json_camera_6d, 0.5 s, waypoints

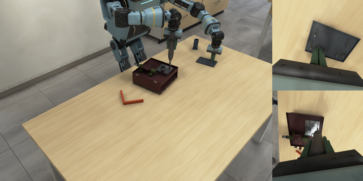R 229 -282 1530, 1 78 62, 96 16 -22, 36. L 615 -246 1907, 0 78 62, -90 -28 35, 2. Base. Camera 1768, 0 -78 -62
{"right": {"position": [0.229, -0.282, 1.530], "rotation": [0.270, -0.599, 0.754, 0.963, 0.161, -0.217], "gripper": 0.036}, "left": {"position": [0.615, -0.246, 1.907], "rotation": [-0.445, 0.556, -0.702, -0.895, -0.275, 0.350], "gripper": 0.002}, "base": [0.000, 0.000, 0.000]}

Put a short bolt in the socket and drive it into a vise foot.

{"right": {"position": [0.228, -0.280, 1.531], "rotation": [0.271, -0.597, 0.755, 0.963, 0.163, -0.216], "gripper": 0.000}, "left": {"position": [0.615, -0.245, 1.907], "rotation": [-0.445, 0.555, -0.703, -0.896, -0.276, 0.349], "gripper": 0.000}, "base": [0.000, 0.000, 0.000]}
